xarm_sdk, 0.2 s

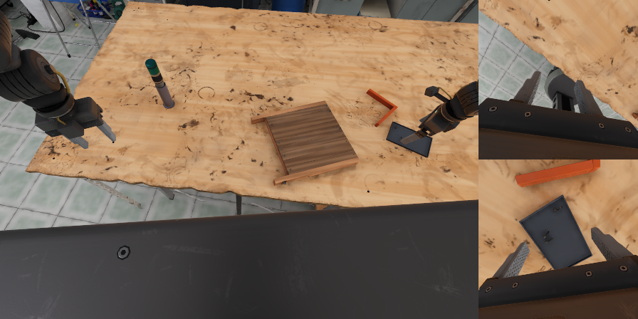R 489 -665 51, 17 -1 -98, 61 -78 12, 110. L 418 350 208, 0 0 -100, 26 -96 0, 60. Base. Camera 112 -4 673, 44 -3 -90, -6 -100 0
right.set_servo_cartesian([489.0, -664.6, 50.9, 173.2, -7.4, 39.1])
right.set_gripper_position(848)
left.set_servo_cartesian([418.4, 349.7, 208.3, -179.7, 0.2, 15.3])
left.set_gripper_position(463)
base.move(0.0, 0.0, 0.0)

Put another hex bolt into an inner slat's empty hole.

right.set_servo_cartesian([494.9, -656.6, 59.0, 169.2, -15.8, 26.1])
left.set_servo_cartesian([418.6, 349.9, 208.5, -179.8, 0.1, 15.3])
base.move(0.0, -0.1, 0.0)
